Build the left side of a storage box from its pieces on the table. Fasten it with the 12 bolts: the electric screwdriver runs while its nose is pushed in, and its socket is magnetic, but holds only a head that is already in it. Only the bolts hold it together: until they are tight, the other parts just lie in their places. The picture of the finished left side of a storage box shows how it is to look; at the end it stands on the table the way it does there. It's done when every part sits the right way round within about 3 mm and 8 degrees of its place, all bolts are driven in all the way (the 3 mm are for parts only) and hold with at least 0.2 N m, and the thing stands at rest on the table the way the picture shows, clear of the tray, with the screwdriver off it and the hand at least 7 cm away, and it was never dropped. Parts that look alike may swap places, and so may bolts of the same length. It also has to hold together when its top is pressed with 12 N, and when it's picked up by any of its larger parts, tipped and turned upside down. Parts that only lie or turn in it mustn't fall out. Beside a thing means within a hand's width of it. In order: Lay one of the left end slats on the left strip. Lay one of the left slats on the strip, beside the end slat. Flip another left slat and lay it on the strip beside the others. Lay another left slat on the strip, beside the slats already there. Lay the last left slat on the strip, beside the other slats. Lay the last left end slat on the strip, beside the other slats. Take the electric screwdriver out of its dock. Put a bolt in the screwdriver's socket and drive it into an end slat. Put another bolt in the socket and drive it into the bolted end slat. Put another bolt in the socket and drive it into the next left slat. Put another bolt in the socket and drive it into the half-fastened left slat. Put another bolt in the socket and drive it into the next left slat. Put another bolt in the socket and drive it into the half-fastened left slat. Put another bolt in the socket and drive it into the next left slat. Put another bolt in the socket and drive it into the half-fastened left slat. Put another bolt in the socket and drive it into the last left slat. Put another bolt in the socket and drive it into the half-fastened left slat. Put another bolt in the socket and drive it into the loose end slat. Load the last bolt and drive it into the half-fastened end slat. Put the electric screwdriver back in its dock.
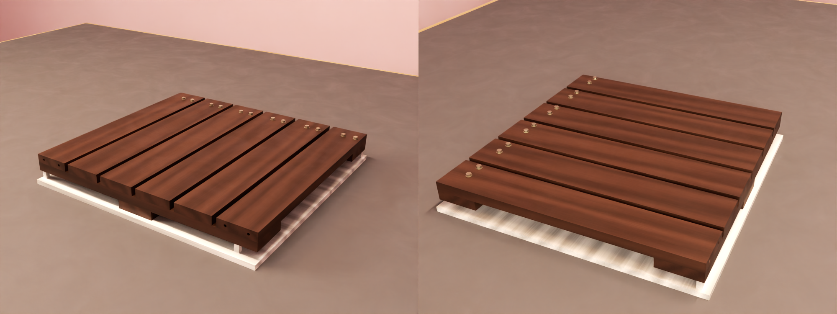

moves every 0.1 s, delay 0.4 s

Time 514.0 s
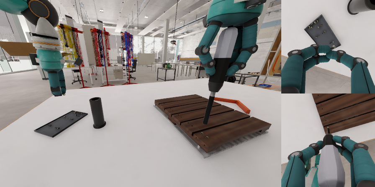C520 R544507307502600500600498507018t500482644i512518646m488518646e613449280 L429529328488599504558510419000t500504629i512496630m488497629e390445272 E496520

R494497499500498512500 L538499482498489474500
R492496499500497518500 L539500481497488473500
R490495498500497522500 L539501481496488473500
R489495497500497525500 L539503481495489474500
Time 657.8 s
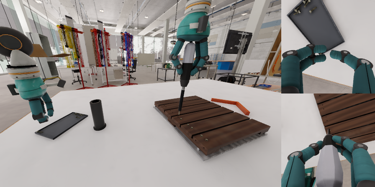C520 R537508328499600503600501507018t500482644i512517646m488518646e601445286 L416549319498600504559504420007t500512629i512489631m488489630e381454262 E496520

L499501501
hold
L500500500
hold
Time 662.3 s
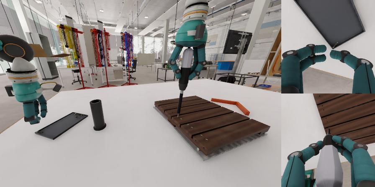C520 R537511329498600503600501507018t500482644i512517646m488518646e601447287 L407551322488599503555509417007t500512629i512489631m488489630e381456264 E496520

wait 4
R501501500
hold
R500499501
R500498501
R500496500
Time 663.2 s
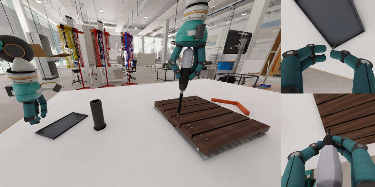C520 R537511329499600503600501507018t500482644i512517646m488518646e601447287 L407551322488599503555509417007t500512629i512489631m488489630e381456264 E496520

R500496500
R500497500
hold
R500500500
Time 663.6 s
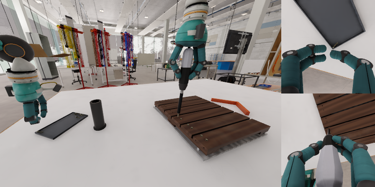C520 R537511329498600503600501507018t500482644i512517646m488518646e601447287 L407551322488599503555509417007t500512629i512489631m488489630e381456264 E496520

R500501500
R500502500
R500502499
R500502499
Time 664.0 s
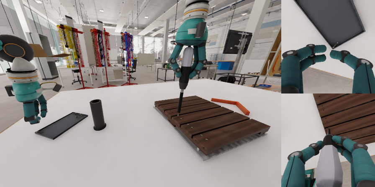C520 R537510329498600503600501507018t500482644i512517646m488518646e601446287 L407551322488599503555509417007t500512629i512489631m488489630e381456264 E496520

hold
R500500500
hold
hold
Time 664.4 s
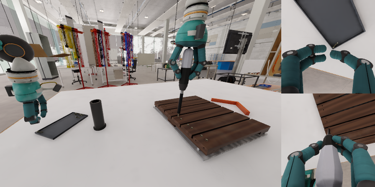C520 R537512329498600503600501507018t500482644i512517646m488518646e601447287 L407551322488599503555509417007t500512629i512489631m488489630e381456264 E496520

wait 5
R500500500t500525487i500479491m500477490
R500501500t500525488m500478490
R500503500t500524489i500480492m500479491
R500504499
R500505499t500512495i500490496m500489496
R500504500t500500499i500499500m500499500
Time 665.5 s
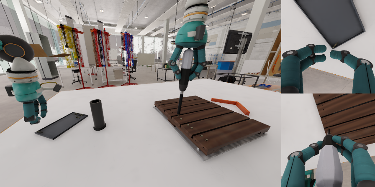C520 R538512329498600503600501507018t500482644i512517646m488518646e601447287 L407551322488599503555509417007t500512629i512489631m488489630e381456264 E496520

R500503500t500499500i500501500m500501500
R500503500t500499500i500501500m500501500
Ri500501500m500501500
Rt500502500i500497500m500498500
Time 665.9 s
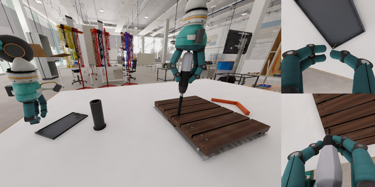C520 R538514329498600503600501507019t500482644i512517646m488519646e601448287 L407551322488599503555509417007t500512629i512489631m488489630e381456264 E496520

R501503500t500514495i500488496m500488497
Rt500525489i500479492m500480493
Rt500528486i500477490m500477491
hold
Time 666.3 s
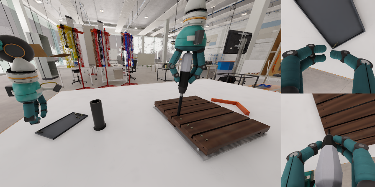C520 R537514329498600503600501507023t500480644i512519646m488520646e601448288 L407551322488599503555509417007t500512629i512489631m488489630e382456264 E496520

Rt500526487
R501503500i500479492m500479492
R500505500t500525488i500480492m500480492
R500506500t500524488
R500506500
R500506500t500524489
R501506500
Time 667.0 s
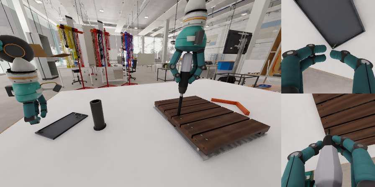C520 R538515330499600503600501507019t500482644i512517646m488518646e601448288 L407551322488599503555509417007t500512629i512489631m488489630e382456264 E496520

R501506499
Rt500523489i500481492m500481493
hold
R501507500
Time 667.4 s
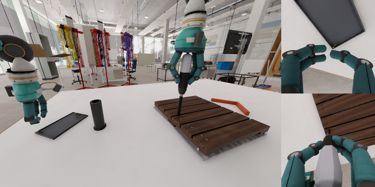C520 R537515330499600503600501507019t500482644i512517646m488518646e601449288 L407551322488599503555509417007t500512629i512489631m488489630e382456264 E496520

hold
hold
R500507499
hold
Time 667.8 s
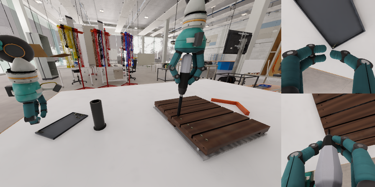C520 R537516330499600503600501507019t500482644i512517646m488518646e601449288 L407551322488599503555509417007t500512629i512489631m488489630e382456264 E496520

hold
R501507500
R501507500499500500500
hold
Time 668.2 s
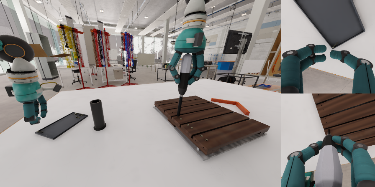C520 R537516330499600503600501507019t500482644i512517646m488518646e601449288 L407551322488599503555509417007t500512629i512489631m488489630e382456264 E496520

R500508499
hold
R501508499
Rm500480492
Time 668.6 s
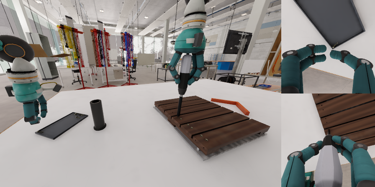C520 R537516330499600503600501507019t500482644i512517646m488518646e601449288 L407551322488599503555509417007t500512629i512489631m488489630e382456264 E496520

hold
Rt500524489
R500508499
hold
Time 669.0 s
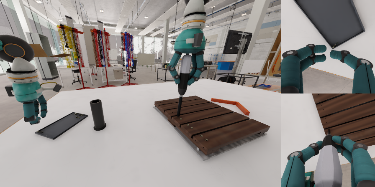C520 R541520334499600503600501507019t500482644i512517646m488518646e604453293 L410555326488599503555509417007t500512629i512489631m488489630e385460268 E496520

R501509499
hold
hold
hold
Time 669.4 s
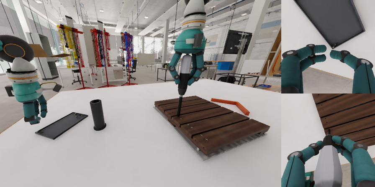C520 R537516330499600503600501507019t500482644i512517646m488518646e601449288 L407551322488599503555509417007t500512629i512489631m488489630e382456264 E496520

R501509500
hold
hold
hold
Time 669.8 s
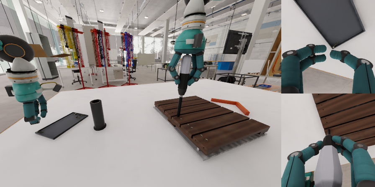C520 R540520334499600503600501507019t500482644i512517646m488518646e604453293 L410555326488599503555509417007t500512629i512489631m488489630e385460268 E496520

R501509500
R501510500
R501510499
hold
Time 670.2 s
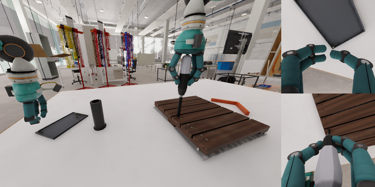C520 R541520334499600503600501507019t500482644i512517646m488518646e604453293 L410555326488599503555509417007t500512629i512489631m488489630e385460268 E496520

R501510499
hold
R501511499
Re500500500
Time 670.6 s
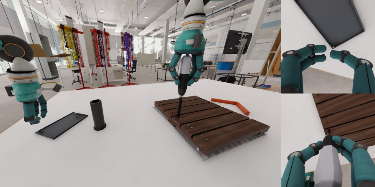C520 R541521334499600503600501507019t500482644i512517646m488518646e604454293 L410555326488599503555509417007t500512629i512489631m488489630e385460268 E496520

Rm500481493
Ri500480492
R501511499
hold
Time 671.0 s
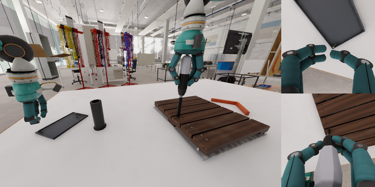C520 R541521334499600503600501507019t500482644i512517646m488518646e604454293 L410555326488599503555509417007t500512629i512489631m488489630e385460268 E496520

hold
R501511499
hold
R501512499
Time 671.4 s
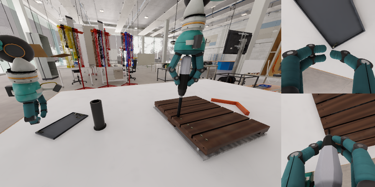C520 R541521334499600503600501507019t500482644i512517646m488518646e604453293 L410555326488599503555509417007t500512629i512489631m488489630e385460268 E496520

hold
hold
R501512500
hold
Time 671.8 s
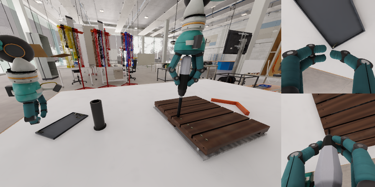C520 R540521334499600503600501507019t500482644i512517646m488518646e604453293 L410555326488599503555509417007t500512629i512489631m488489630e385460268 E496520

hold
hold
hold
hold
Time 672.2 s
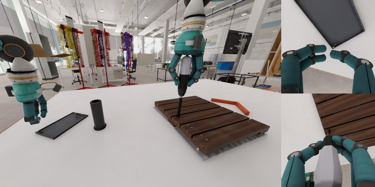C520 R540521334499600504600501507019t500482644i512517646m488518646e604453293 L410555326488599503555509417007t500512629i512489631m488489630e385460268 E496520

hold
hold
hold
hold
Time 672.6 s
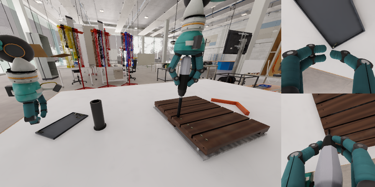C520 R540521334499600503600501508019t500482644i512517646m488519646e604453293 L410555326488599503555509417007t500512629i512489631m488489630e385460268 E496520

hold
hold
hold
hold
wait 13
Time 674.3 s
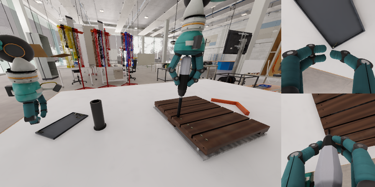C520 R540521334499600503600501507019t500482644i512517646m488519646e604453293 L410555326488599503555509417007t500512629i512489631m488489630e385460268 E496520

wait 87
R501510499
R501509499
R501505499
R501501499t500526487i500479491m500479492
R501494499t500527486i500478490m500478491
R500487499
R499482500i500477490
R500480500m500477491
R500485500
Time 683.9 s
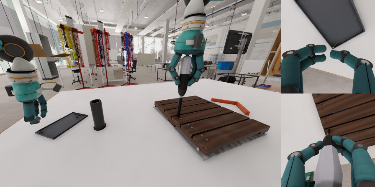C520 R537516330499600503600501507019t500482644i512517646m488519646e601448288 L407551322488599503555509417007t500512629i512489631m488489630e381456264 E496520

R501490500
R501495500
R500498500
hold
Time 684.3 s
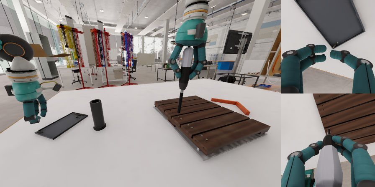C520 R537510329499600503600501507019t500482644i512517646m488518646e601446287 L407551322488599503555509417007t500512629i512489631m488489630e381456264 E496520

hold
hold
hold
hold
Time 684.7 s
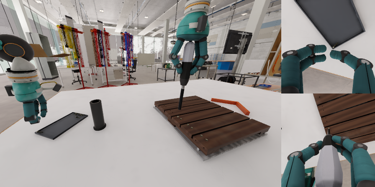C520 R538507329499600503600501507019t500482644i512517646m488518646e601445287 L407551322488599503555509417007t500512629i512489631m488489630e381456264 E496520

L500500500
L500496499e501495500
L500490499
L500481500
L500476500
L501473500
L500476500
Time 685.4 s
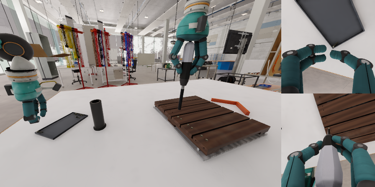C520 R538507329499600503600501507019t500482644i512517646m488518646e601445287 L407550322488599503555509417007t500512629i512489631m488489630e382455264 E496520

L500482500
L500489500
hold
L500499500
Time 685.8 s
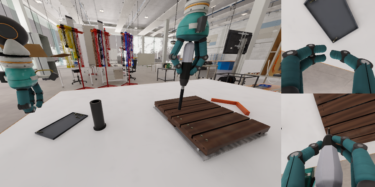C520 R538507329499600503600501507019t500482644i512517646m488518646e601445287 L407539322488599504555509417007t500512629i512489631m488489630e380451261 E496520

Rm500477490
hold
L500501500
hold
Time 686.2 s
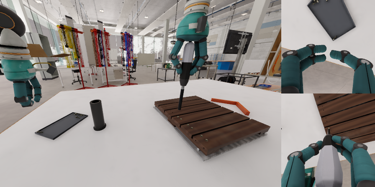C520 R538507329499600503600501507019t500482644i512517646m488518646e601445287 L407535322488599503555509417007t500512629i512489631m488489630e380449260 E496520

B505499506
B518496519
B532494534
B539493541
B535494536
B521496522
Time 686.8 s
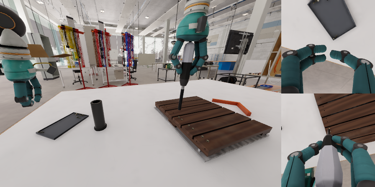C520 R537507330499600503600501508019t500482644i512517646m488518646e601445287 L406535322488599503556509417007t500512629i512489631m488489630e380449260 E496520

hold
hold
hold
hold
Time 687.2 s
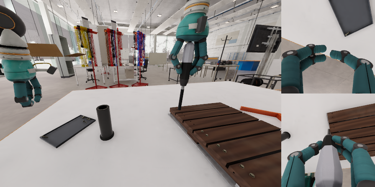C519 R537508330499600502600501507018t500482644i512517646m488518646e600444284 L406535323488599503555509417007t500512629i512489631m488489630e379448259 E496520

hold
Ri500478490
hold
hold
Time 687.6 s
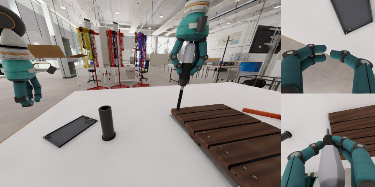C520 R538507330499600503600501507018t500482644i512516646m488518646e601445288 L407535323488599503555509417007t500512629i512489631m488489630e380449261 E496520

hold
hold
hold
hold
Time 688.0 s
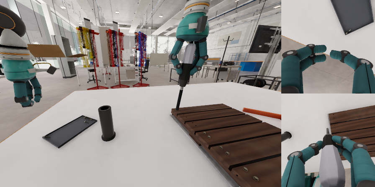C520 R538507330499600503600501507018t500482644i512516646m488518646e601445287 L407535323488599503555509417007t500512629i512489631m488489630e380448261 E496520

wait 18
L501500500500497500500
L504501501501492499500
L508503502502483498500
L513505503502472497500
